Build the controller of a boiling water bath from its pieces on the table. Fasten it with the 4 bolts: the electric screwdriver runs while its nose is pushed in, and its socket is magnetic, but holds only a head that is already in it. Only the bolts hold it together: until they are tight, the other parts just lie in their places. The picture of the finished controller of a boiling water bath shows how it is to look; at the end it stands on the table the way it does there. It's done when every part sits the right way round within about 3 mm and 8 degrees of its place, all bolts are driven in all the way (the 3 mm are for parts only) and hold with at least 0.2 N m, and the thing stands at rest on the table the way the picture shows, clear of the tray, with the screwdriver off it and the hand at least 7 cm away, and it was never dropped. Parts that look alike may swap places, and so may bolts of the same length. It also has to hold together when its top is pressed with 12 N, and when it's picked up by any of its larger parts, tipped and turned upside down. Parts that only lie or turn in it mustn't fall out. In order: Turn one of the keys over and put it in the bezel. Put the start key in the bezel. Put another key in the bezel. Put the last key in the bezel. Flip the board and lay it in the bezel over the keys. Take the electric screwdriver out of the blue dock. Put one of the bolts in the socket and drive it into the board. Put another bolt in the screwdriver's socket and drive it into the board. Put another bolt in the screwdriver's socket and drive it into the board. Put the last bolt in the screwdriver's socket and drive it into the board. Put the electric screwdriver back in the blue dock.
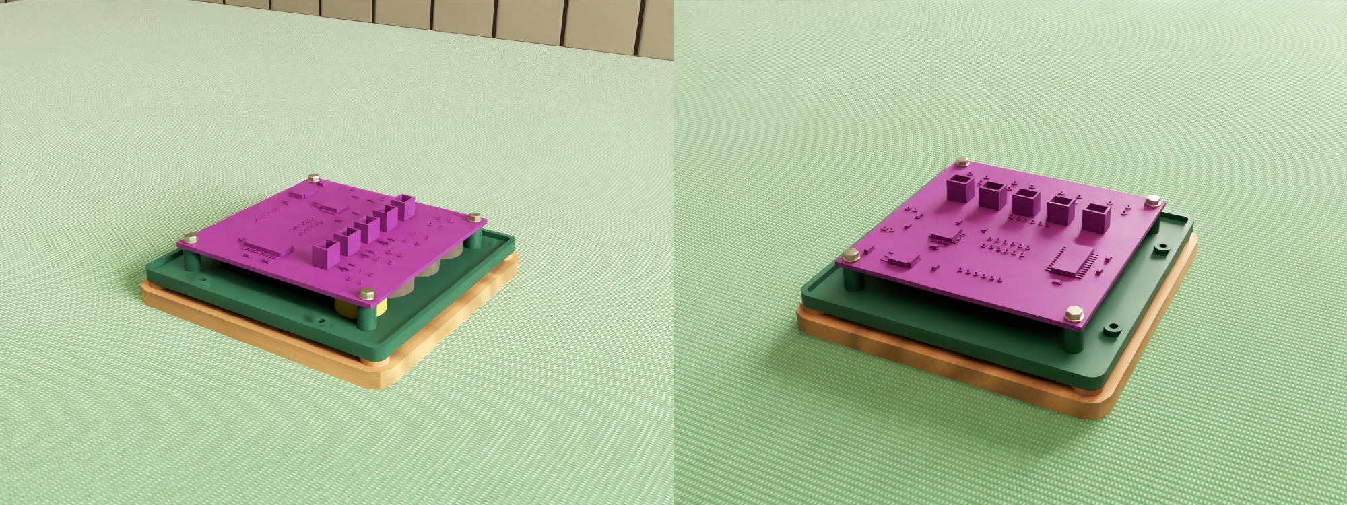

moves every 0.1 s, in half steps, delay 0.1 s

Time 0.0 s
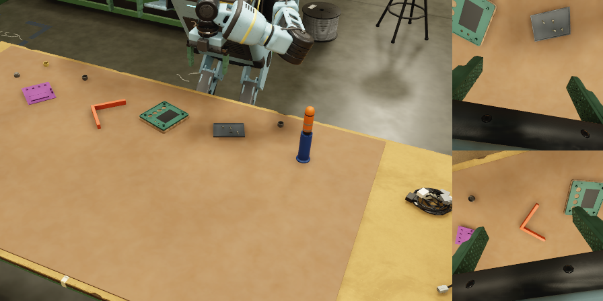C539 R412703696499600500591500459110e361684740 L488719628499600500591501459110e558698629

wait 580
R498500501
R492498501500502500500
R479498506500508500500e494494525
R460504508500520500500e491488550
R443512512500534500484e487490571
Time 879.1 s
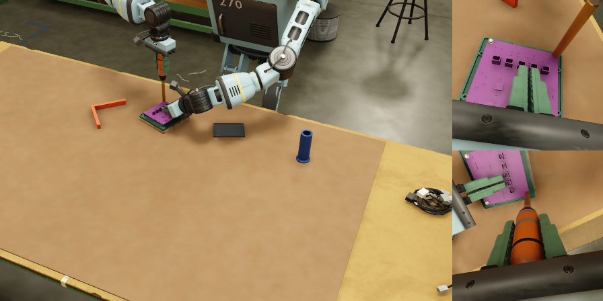C539 R446743666501600501426500567031e394691723 L447776651437554556566500575003e551724646

R500464500 L504496501
R500458500 L505482496
R502456499 L508468493
R503466501 L517460488
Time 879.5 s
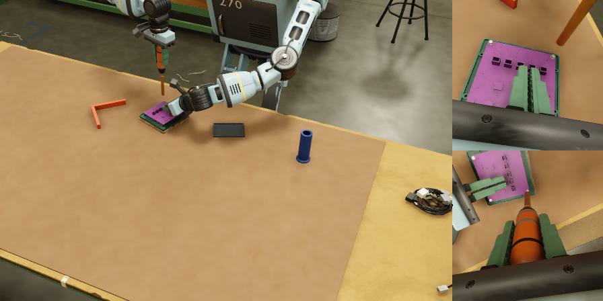C539 R446735666500600500426500567031e393687722 L448774650437555555566500575003e552723644

R502480499 L525458480500502500507
R500492500 L532450471e535470468
L537446467502500499519
L542444463
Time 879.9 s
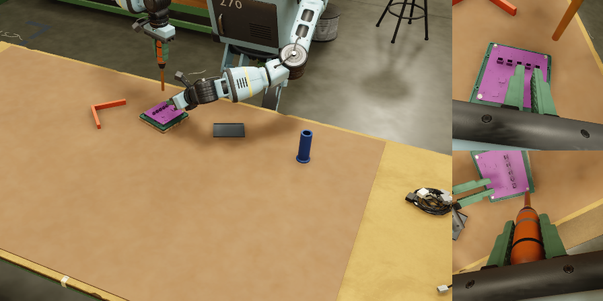C539 R446731666500600500426500567031e393685722 L453763646438555555566500575017e559718639

L546446462500500500513
L544448463
L537452467500500500504
L527464475
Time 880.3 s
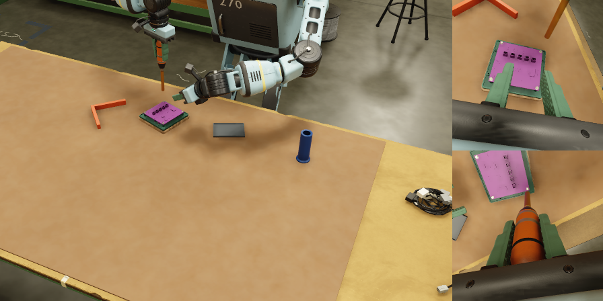C539 R446731666500600500426500567031e393685722 L463752638438556555566500575040e569712633

R500498500 L517478483
L510492492
L504498499
hold
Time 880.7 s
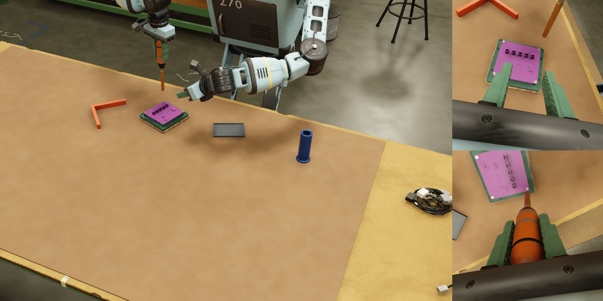C539 R446731666500600500426500567031e393685722 L466747634438556555566500575040e573709631

hold
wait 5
B500501500
B500503500
B500508500
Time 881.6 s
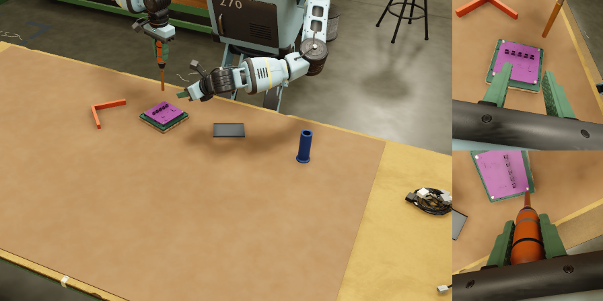C539 R446731666500600500426500567031e393685722 L466747635438556555566500575040e573709631

B500512500
B500517500
B500520500
B500524500
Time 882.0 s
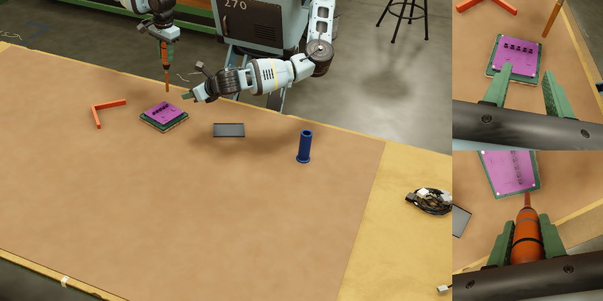C539 R451731663500600500426500567031e398685720 L471747632438556555566500575040e577709629

B500527500
B500530500
B501533501
B501535501
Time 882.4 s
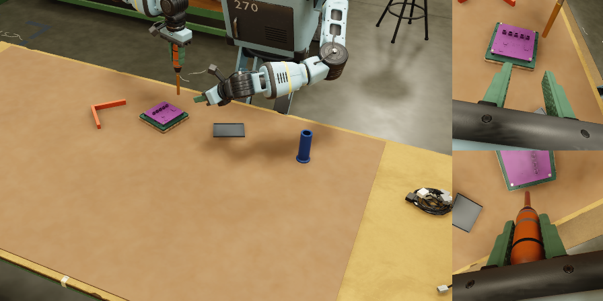C539 R462731658500600500426500567031e408685715 L482747627438556555566500575040e587709624

B500536500
B500537500
B500538500
B500538500
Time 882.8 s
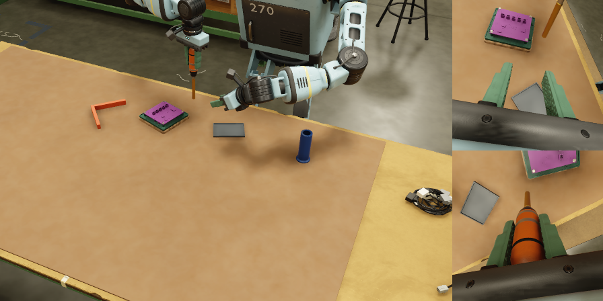C539 R477731652500600500426500567031e422685708 L497747621438556555566500575040e602709618

B500538500
B500537501
B500536501
B501534500
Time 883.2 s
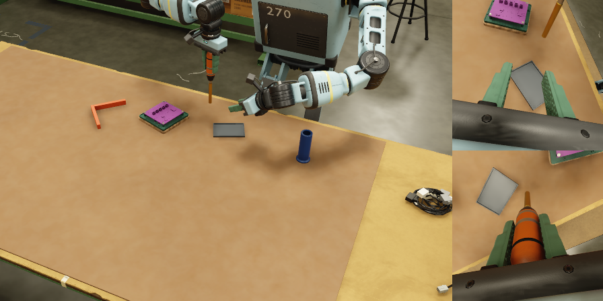C539 R492731645500600501426500567031e437685702 L512747614437556555566500575040e617709611

B501532500
B500528500
B500525500
B500522500
